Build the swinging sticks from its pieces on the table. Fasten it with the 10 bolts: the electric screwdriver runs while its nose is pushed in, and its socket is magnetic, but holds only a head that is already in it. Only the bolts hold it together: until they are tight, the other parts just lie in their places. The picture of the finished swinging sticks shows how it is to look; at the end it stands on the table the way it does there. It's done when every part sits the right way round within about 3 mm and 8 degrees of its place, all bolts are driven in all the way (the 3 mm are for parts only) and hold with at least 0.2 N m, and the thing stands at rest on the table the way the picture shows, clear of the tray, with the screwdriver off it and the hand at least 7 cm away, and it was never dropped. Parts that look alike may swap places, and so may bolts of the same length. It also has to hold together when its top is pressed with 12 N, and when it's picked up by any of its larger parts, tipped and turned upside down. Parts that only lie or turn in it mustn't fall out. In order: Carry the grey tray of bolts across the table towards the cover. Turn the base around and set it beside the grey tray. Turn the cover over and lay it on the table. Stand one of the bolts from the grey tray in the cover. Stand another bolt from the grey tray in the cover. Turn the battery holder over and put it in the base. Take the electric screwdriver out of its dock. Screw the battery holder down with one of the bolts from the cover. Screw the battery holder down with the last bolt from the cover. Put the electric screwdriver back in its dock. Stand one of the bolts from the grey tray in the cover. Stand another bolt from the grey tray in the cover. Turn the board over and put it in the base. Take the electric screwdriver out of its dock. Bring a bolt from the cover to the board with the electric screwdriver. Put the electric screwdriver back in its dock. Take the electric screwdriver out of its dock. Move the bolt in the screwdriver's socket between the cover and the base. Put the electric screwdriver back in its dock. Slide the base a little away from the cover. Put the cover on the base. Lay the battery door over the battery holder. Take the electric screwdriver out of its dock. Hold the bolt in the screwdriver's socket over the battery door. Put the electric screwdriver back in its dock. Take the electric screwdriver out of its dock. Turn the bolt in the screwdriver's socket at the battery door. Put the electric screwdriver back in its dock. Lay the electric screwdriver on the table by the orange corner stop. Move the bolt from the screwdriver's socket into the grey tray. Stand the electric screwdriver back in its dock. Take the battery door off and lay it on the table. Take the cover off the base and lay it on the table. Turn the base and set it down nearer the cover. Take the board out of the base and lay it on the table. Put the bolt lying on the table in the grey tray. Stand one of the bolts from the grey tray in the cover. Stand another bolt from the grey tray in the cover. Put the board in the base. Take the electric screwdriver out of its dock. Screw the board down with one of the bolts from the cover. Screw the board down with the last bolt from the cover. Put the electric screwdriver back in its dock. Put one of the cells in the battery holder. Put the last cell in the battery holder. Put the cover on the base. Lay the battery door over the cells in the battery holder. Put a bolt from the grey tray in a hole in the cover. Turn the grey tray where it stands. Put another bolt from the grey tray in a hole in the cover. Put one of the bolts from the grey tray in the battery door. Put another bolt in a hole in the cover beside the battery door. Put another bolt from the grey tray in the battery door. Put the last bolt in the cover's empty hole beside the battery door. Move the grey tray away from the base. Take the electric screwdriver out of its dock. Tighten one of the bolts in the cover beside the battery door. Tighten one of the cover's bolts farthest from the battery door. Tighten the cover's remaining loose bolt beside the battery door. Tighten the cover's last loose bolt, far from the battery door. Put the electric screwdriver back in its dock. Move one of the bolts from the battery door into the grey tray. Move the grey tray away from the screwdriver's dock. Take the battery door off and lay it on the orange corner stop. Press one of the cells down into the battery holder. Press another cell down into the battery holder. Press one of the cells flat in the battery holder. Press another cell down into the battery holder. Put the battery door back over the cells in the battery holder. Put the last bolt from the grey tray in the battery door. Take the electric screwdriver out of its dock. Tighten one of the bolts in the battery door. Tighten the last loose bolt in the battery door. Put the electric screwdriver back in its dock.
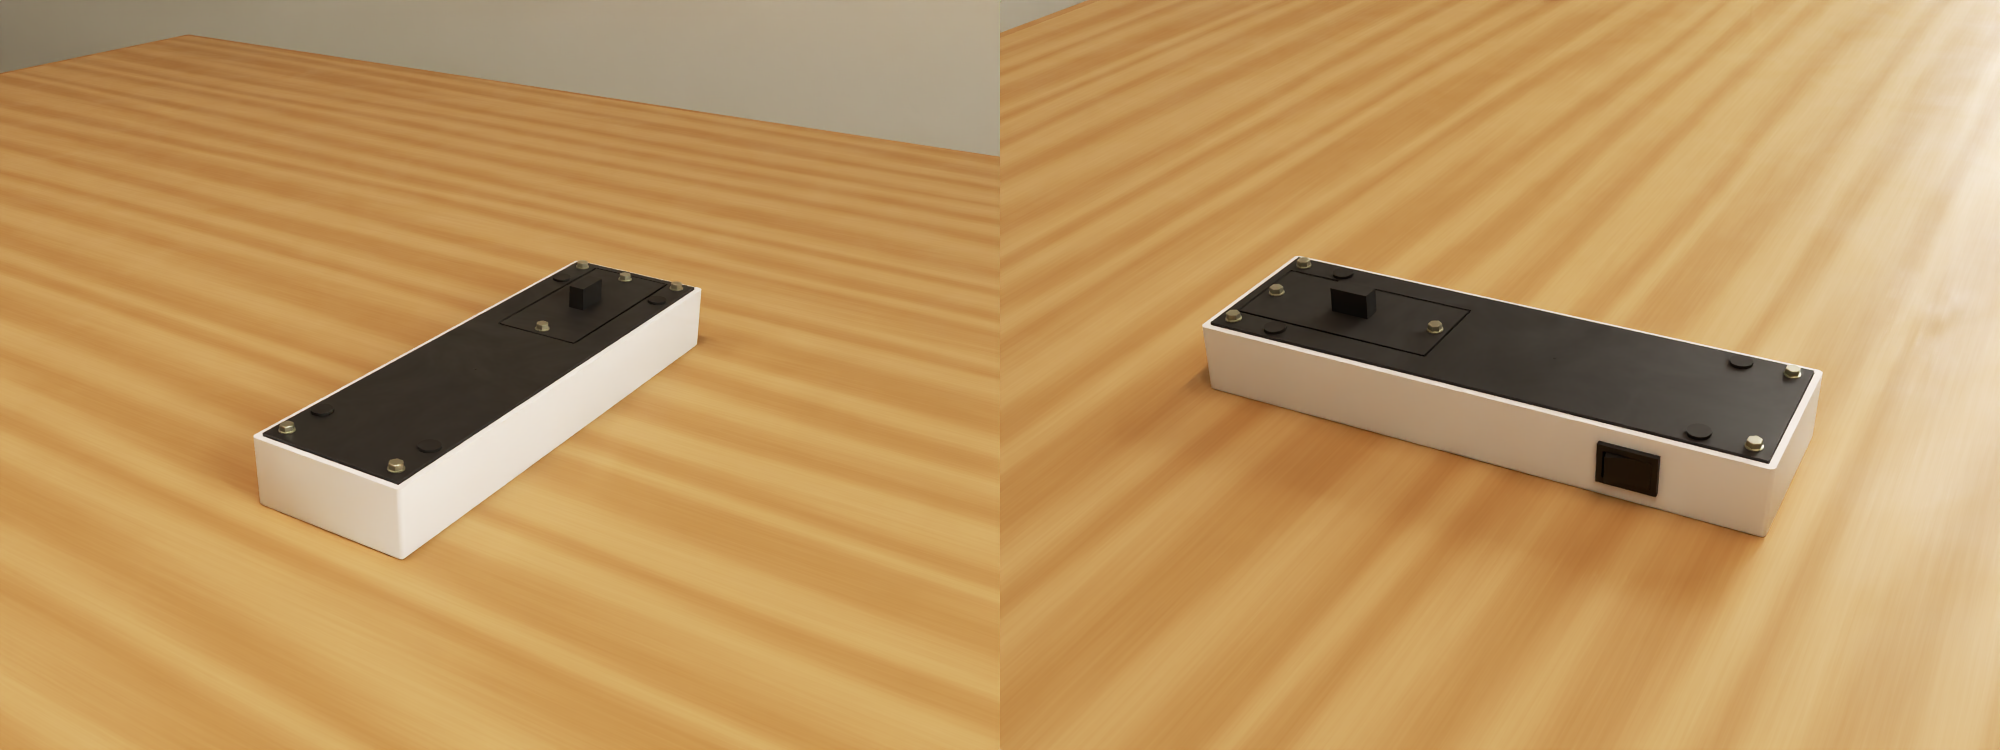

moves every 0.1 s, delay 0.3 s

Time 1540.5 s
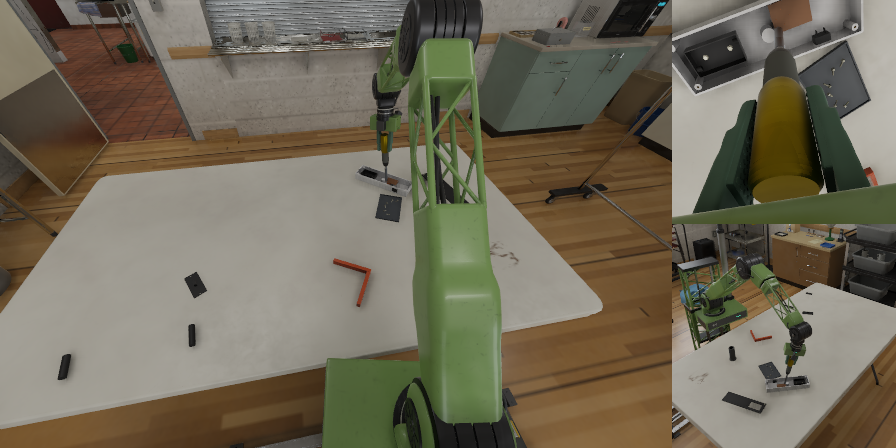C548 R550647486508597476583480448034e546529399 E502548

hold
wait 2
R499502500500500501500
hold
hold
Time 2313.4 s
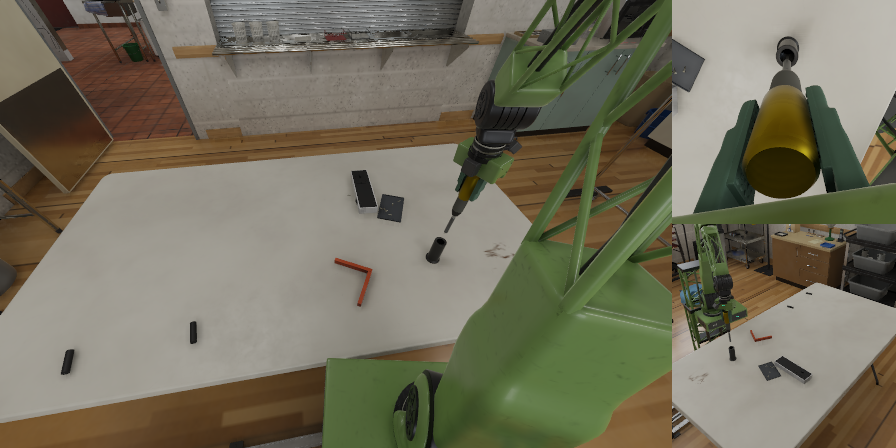C548 R586614381506600505556501417034e560466301 E502548

R501514499
R501523498500500499500
R500522499
R500517499
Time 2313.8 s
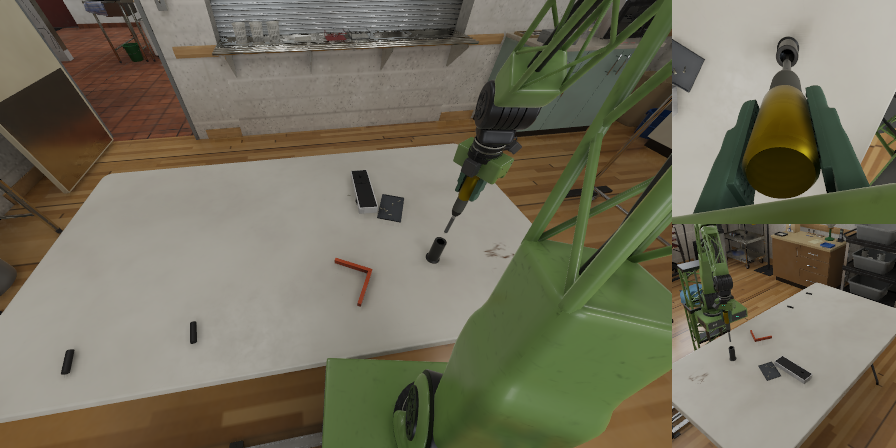C548 R586615381506600505556501417034e560466301 E502548

R500513499
R499511500
R498511500
R498512500
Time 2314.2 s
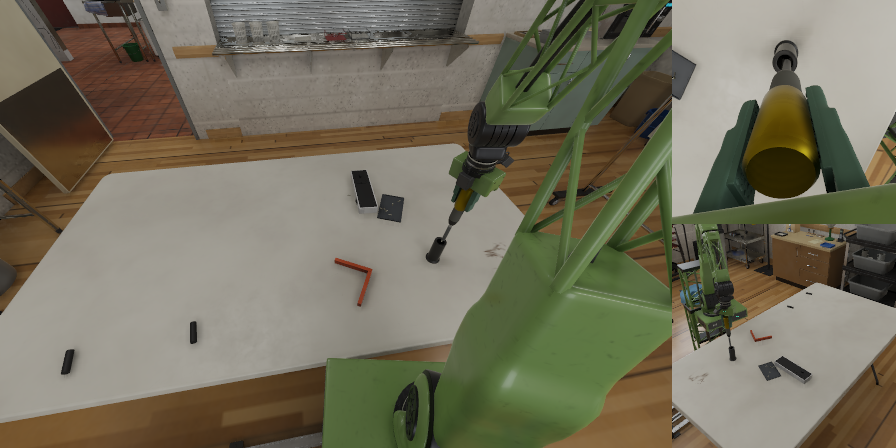C548 R586625380507600505556500417034e562468309 E502548

R498514499
R499519500
R500525501
R500526500
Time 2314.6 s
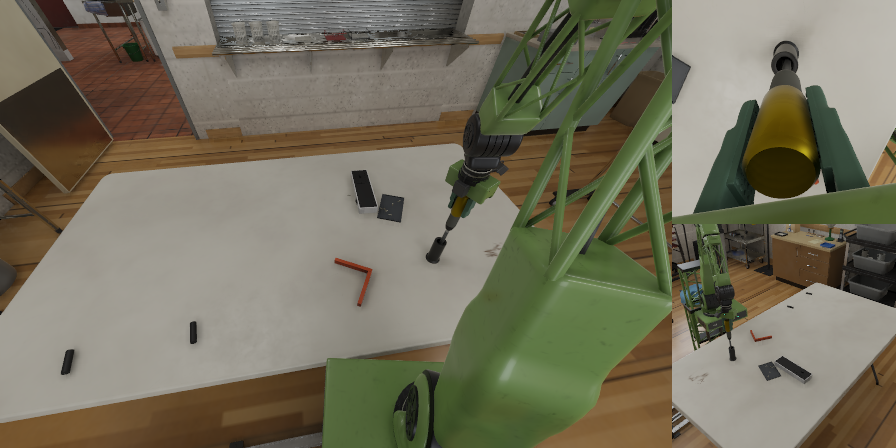C548 R586630380507600505556500417034e563470315 E502548

R499522499
R499515499
R500507499
R501502500
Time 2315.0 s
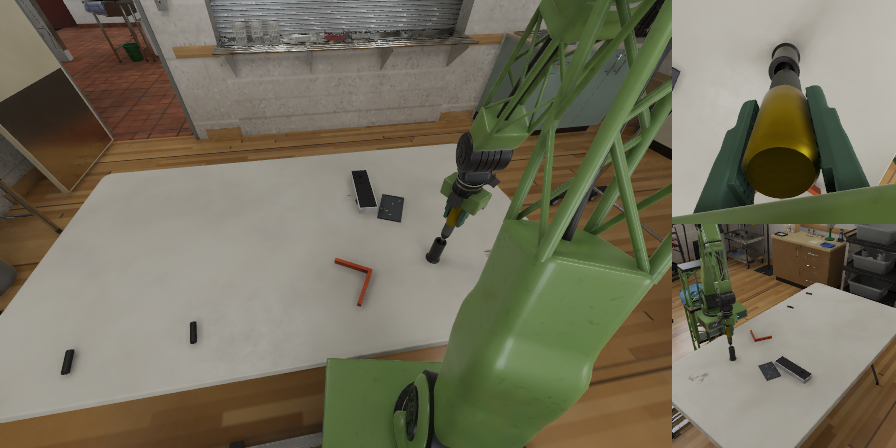C548 R585641380507600505556500417034e566474325 E502548

hold
R500499500
hold
hold
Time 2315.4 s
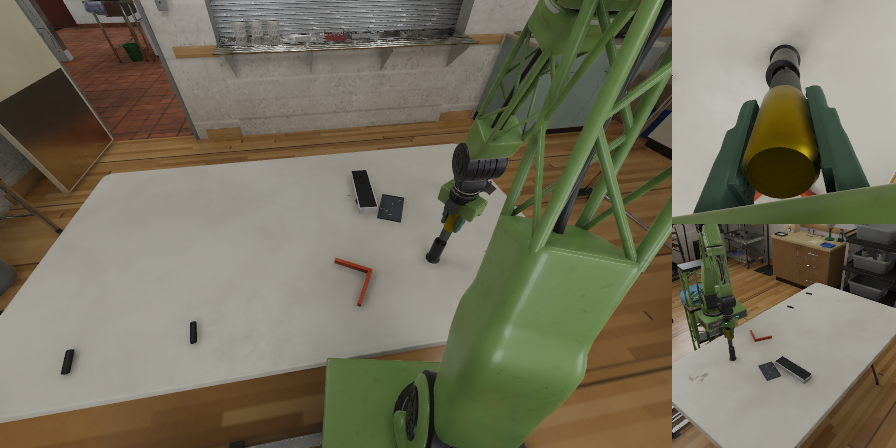C548 R586646380508600505556500417034e567476330 E502548

hold
hold
R500500500
R500502500
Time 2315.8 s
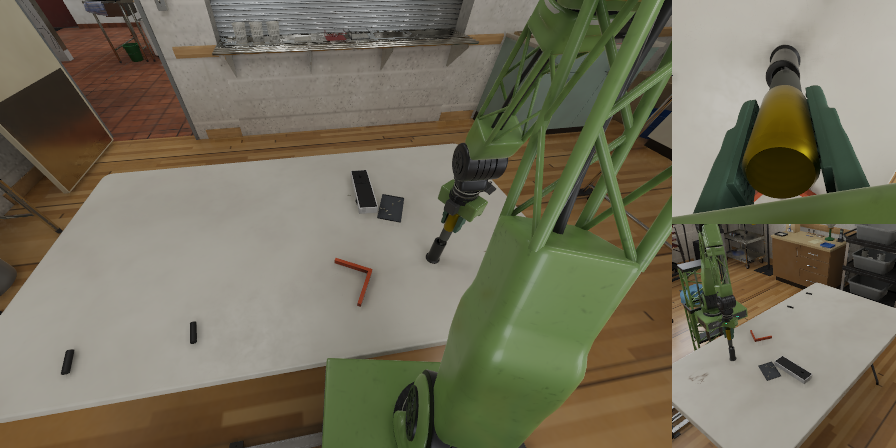C548 R586645380508600505556500417034e567476330 E502548

R500504500
R500505500
R500505500
R500499500
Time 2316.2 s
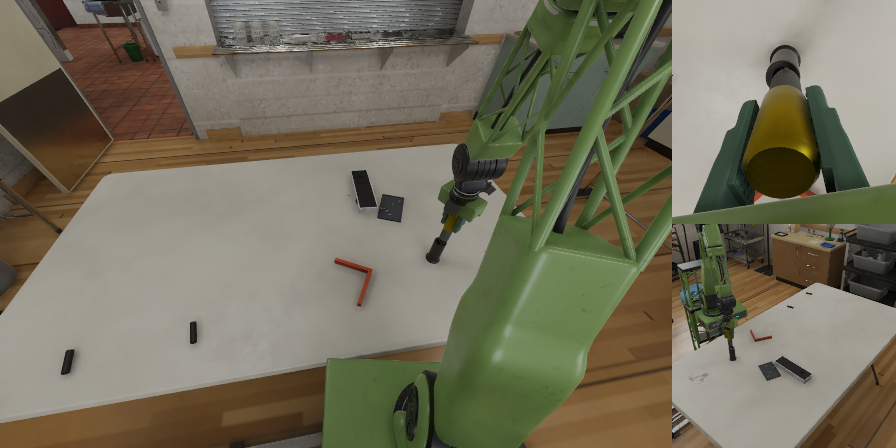C548 R586646380508600505556500417034e568476331 E502548

hold
hold
hold
hold
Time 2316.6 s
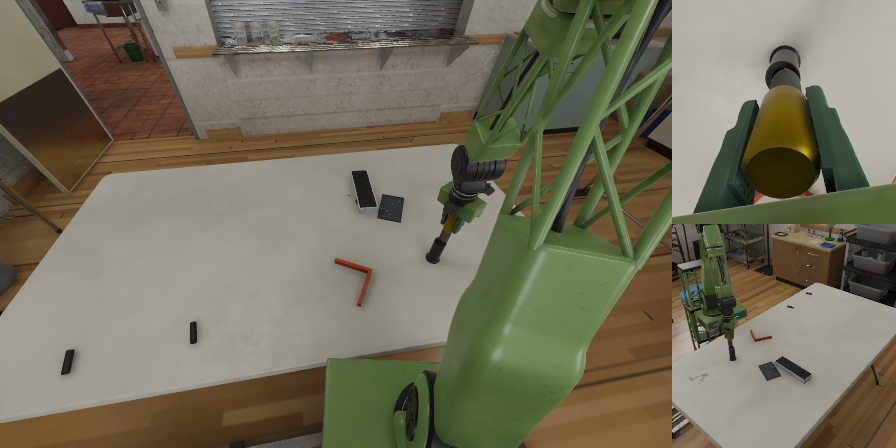C548 R586647380508600505556500417034e568477331 E502548

hold
hold
hold
hold
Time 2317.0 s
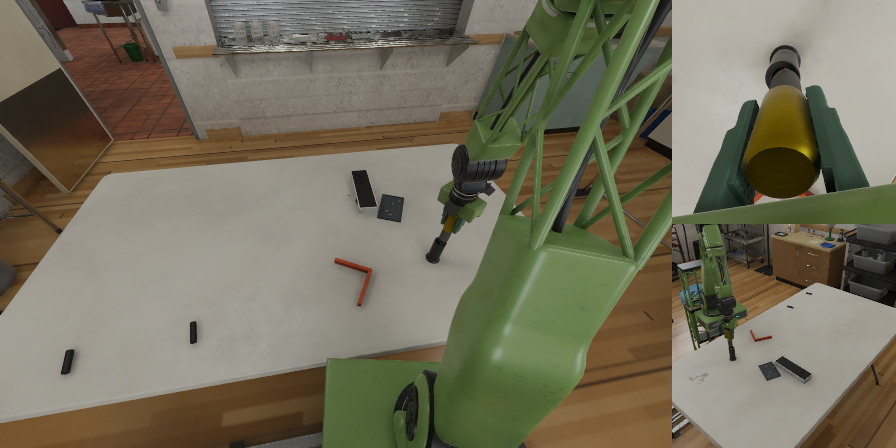C548 R586647380508600505556500417034e568477331 E502548

R500500500500500500522
hold
hold
hold
